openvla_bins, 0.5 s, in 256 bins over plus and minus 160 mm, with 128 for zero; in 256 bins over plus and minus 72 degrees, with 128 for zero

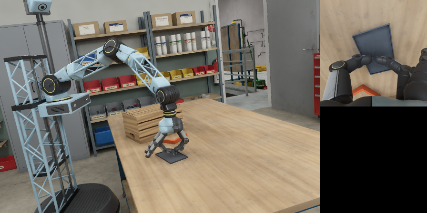R 63 217 1231, 10 98 20, -98 13 -13, 7, tips 0 -16 158, 30 125 157, 0 14 160, -30 122 159. Base. Camera 1250, -13 -97 -20

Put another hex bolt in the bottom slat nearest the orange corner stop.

130 138 128 128 127 128 12 128 128 128 128 128 128 128 128 128 128 128 128 128 128 128
